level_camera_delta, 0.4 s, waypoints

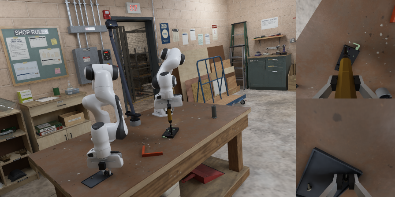R -315 624 1082, 0 100 0, 99 0 -16, 11. L 95 439 1483, 0 100 1, -100 0 2, 28. Camera 643, -3 21 98, 99 13 0

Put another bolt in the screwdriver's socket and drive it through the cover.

R501502500500500500500 L500499500500500500472
